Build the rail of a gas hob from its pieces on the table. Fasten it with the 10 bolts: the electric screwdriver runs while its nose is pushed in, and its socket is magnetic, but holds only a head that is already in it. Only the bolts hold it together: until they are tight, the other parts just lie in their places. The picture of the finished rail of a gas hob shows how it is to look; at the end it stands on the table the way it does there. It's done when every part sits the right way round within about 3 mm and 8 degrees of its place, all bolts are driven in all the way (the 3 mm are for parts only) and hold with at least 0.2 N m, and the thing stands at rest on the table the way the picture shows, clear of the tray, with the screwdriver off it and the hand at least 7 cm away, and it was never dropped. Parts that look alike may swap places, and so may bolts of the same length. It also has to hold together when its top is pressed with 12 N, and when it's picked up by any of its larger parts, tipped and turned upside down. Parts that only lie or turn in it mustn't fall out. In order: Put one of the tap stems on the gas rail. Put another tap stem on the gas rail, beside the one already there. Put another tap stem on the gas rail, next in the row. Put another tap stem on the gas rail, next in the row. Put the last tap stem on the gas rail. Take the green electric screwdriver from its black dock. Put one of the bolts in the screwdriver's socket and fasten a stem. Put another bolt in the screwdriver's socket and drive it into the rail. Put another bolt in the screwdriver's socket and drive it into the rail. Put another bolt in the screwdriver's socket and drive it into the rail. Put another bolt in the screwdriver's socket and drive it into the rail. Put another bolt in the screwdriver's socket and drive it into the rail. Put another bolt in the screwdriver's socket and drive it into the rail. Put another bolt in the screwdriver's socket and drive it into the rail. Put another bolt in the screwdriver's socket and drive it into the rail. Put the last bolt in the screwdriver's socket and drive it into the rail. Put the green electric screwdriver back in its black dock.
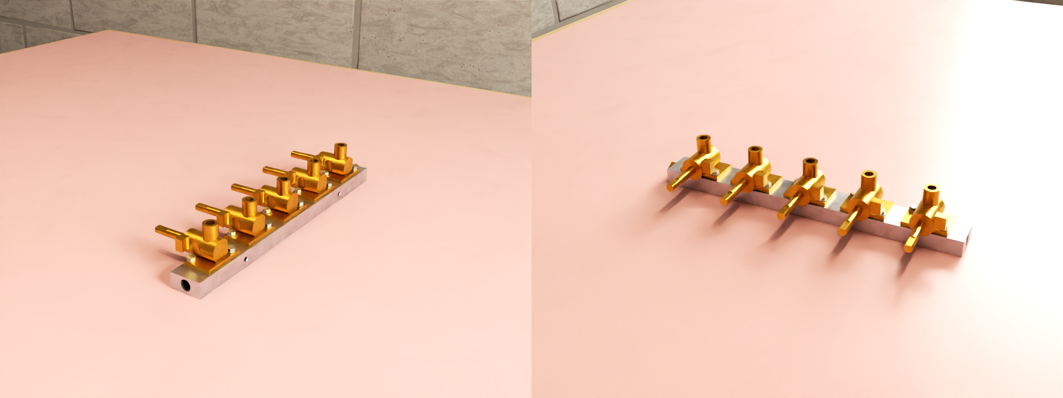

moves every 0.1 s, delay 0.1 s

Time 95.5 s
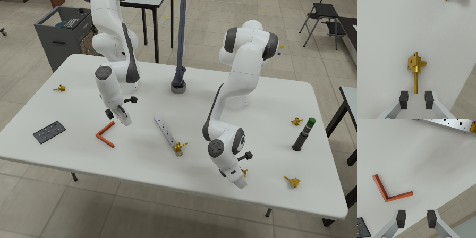C546 R433725462509600504563497422034e418608558 L572757409544588518537501407026e578633485

R447501509498496505500
R453503508498496504500
R464503506498497503500
R476502504499499503500
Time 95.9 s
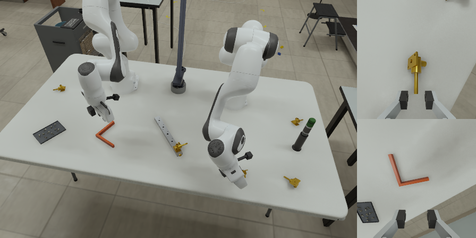C546 R409725466503600500569499427034e414607563 L572757409544588518537501407026e578633485

R488501502
R495501501500500501500
hold
R500500500
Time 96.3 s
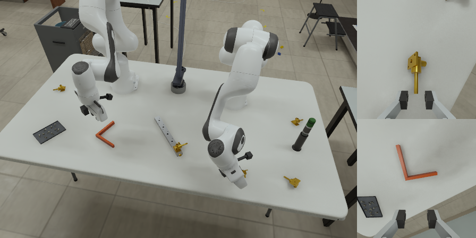C546 R404726467501600500569499428034e413607563 L572757409544588518537501407026e578633485

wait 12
L501502501
L502505501
L505510502
L508515503
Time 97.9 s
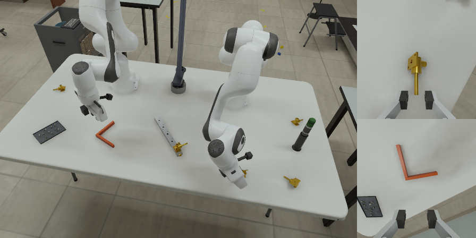C546 R404726467501600500569499428034e413607563 L573758409544588518537501407026e578633484

L509516504
L506513504
L503508502
hold
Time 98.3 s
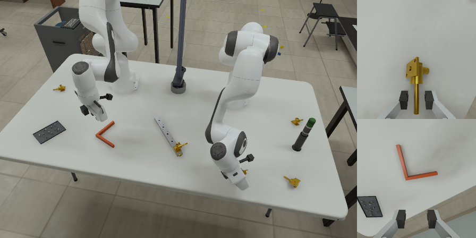C546 R404726467501600500569499428034e413607563 L576764410544588518537501407026e578636482

hold
L500500500500500500474
L500500500
hold
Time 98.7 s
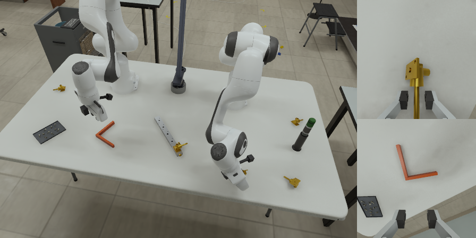C546 R404726467501600500569499428034e413607563 L576765411544588518537501407022e578636482

hold
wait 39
L500499500
L499494499
L497487499
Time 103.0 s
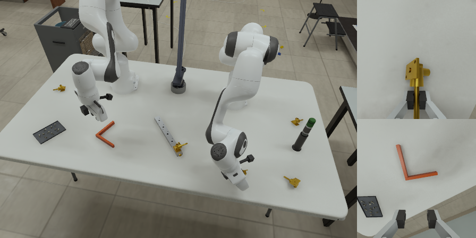C546 R404726467501600500569499428034e413607563 L576765411544588518537501407008e578636482

L493476499500501501500
L488468501501503504500
L479464507503506510500
L471467516505510516500
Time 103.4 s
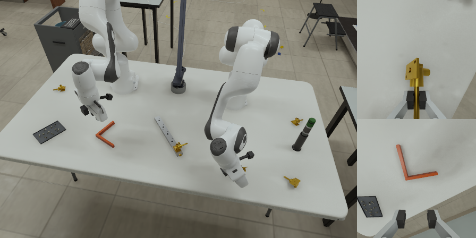C546 R404726467501600500569499428034e413607563 L573756410542589517535502406008e579631486

L464472522505514522500
R501500500500500500504 L461477526504517525500
R506499499501500498500 L461481527503518527500
R514499497502500494500 L461483526502518527500
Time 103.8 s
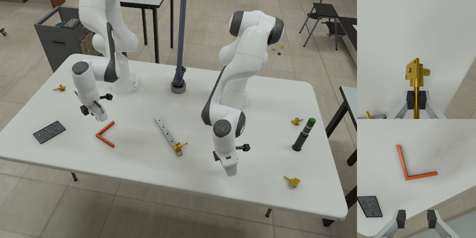C546 R405726467501600500569499428035e413607563 L557743420514597517508516402008e585619500

R527497493504501489500 L463483526500517527500
R539496491507502484500 L462483527498517527500
R550494489508502480500 L462483528496518527500
R554493488509502478500 L461483529495518527500
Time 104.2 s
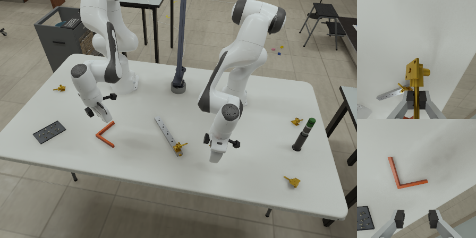C546 R415724465516599506567494426038e414608560 L542737430484597516480513403008e586614508

R555493487510501477500 L462482528493517527500
R556494487510501476500 L461482528492516527500
R556493487510502476500 L461483528491515526500
R555492488510502476500 L461483528489515526500
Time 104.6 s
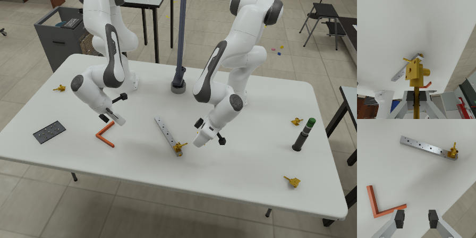C546 R441721459550585519561482423038e418612547 L524729444448584514453485413008e584609520

R555493488510502476500 L461482528487514527500
R554494488511502476500 L462482528487513526500
R554494488511501477500 L465483525487511523500
R553495489510501478500 L470486522488509520500
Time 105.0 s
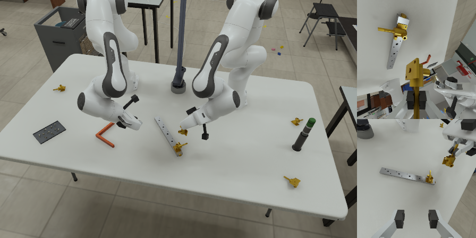C546 R464718453575560529552476418038e420619534 L507722455423562513449451430008e581608527

R550497493508501481500 L479489516492505515500
R543501498506501486500 L487493509495503510500
R530503502504501492500 L494497504
R518505503
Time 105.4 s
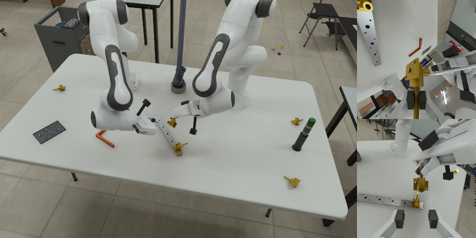C546 R482718451586539534546473415038e422624527 L499718461414549512455434440008e580608528

R507503502500501499500
R502502501 L500500500
hold
hold
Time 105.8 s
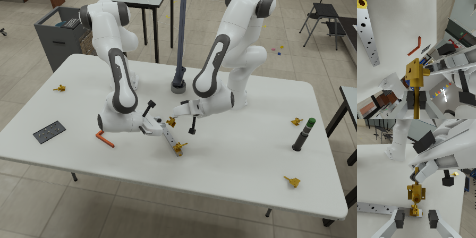C546 R487719452587536534544473414038e423625526 L499718461413548512455434440008e580608528

L500499500
hold
hold
L500500500500500501500
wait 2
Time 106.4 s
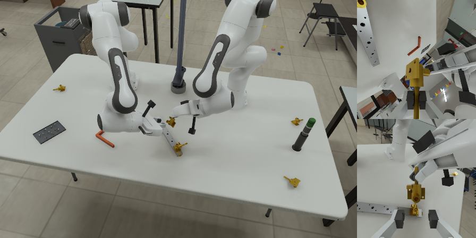C546 R486719452587536534544473414038e423625526 L499718461413547512455434440008e580608528

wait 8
R503501502
R508503504
R516506506
R521508508501500499500
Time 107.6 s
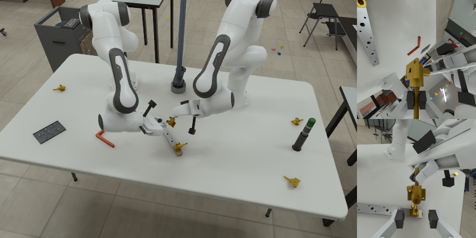C546 R488719453587536534544473414038e423625526 L499718461413547512456433440008e580608528

R520508509
R515506506
R508504503
hold
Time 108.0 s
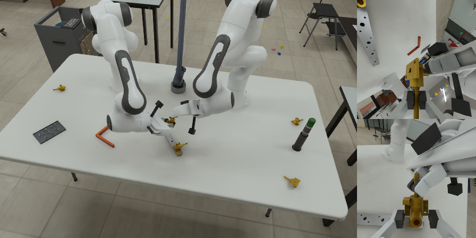C546 R496722456587535534544473414038e426626526 L499718461413547512455434440008e580608528

R500500500
R500499500500500500462
hold
R500500500
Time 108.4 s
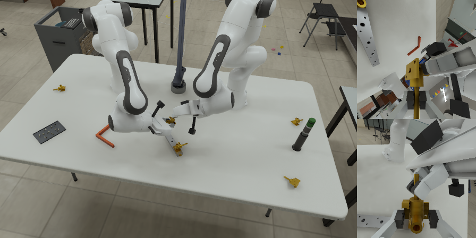C546 R496723456587535534544473414038e426627525 L499718461413547512456434440008e580608528

hold
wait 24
L500500500500500500518
hold
hold
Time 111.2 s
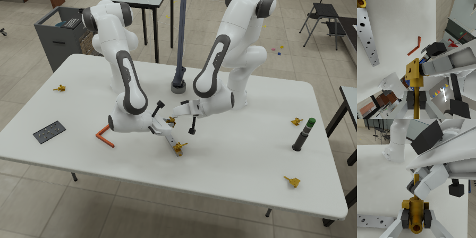C546 R496723456587535534544473414022e426627525 L499718461413547512455434440008e580608528

hold
hold
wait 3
L502499500
L507497500
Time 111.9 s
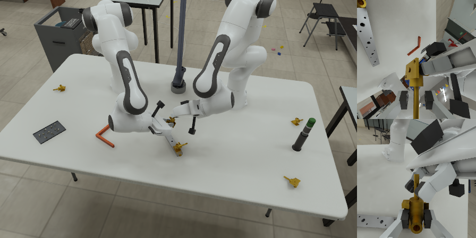C546 R496723456587535534544473414022e426627525 L499718461413547512456434440026e580608528

R500501500500500502500 L515493498500500499500
R500504501499500504500 L526489495500500497500
R501508503498500509500 L536490490500500493500
R501515504498501515500 L544496485500499487500
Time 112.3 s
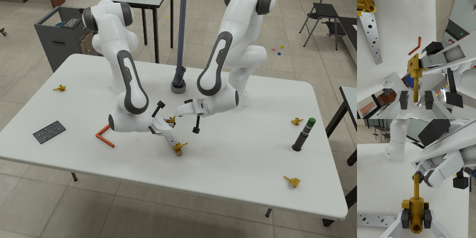C546 R497724456586537534545474414022e426626526 L505715460414549512454434440026e580607534

R501520505497502521500 L548503482500498481500
R501526506495503527500 L548508481500498477500
R502529507494504530500 L545511481500498476500
R502530508493504531500 L544512480499497475500
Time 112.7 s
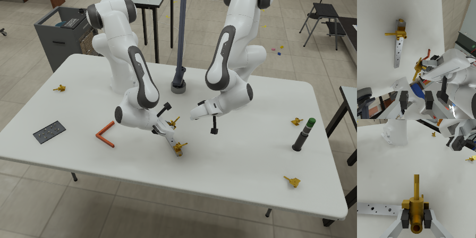C546 R497732458573562530548484414022e431624530 L525715453428569510441448439026e580606540

R501532507492505530500 L543512480498496475500
R501537506492505529500e530506507 L543512479498496475500
R501540506493504524500 L544512479498496475500
R501539505495503515500 L544511480498496476500
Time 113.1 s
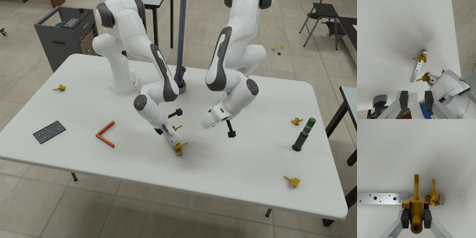C546 R498746461542589519546497411022e441625533 L544720445457590507429471436026e581606538

R500532502497502507500 L542510481497497477500
R499522500 L538509482497497479500
R500511500 L530508486497497482500
R500504500 L519505490497498488500
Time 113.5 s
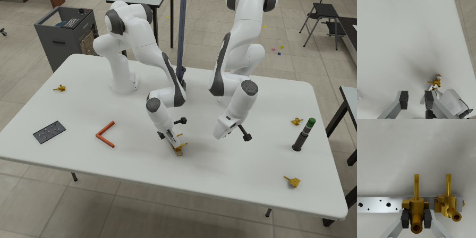C546 R498760462529595513544499410022e449631530 L564725436491600503427495432026e584607531

L510503494498499493500
L504502497499500497500
hold
L500500500
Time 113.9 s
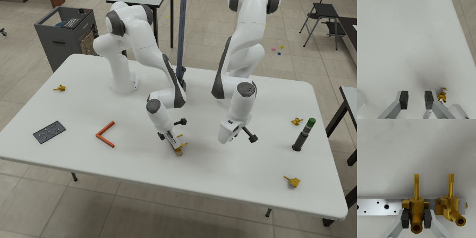C546 R498761462529595513544499410022e449631530 L568726434500600501428500431026e585607529

hold
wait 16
R500501500
R501502500
R500502500
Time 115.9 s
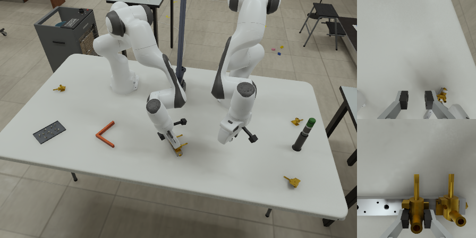C546 R498762462529595513544499410022e449631530 L568726434500600500427500431026e585607529

R500502499
hold
R500502500
R500503500
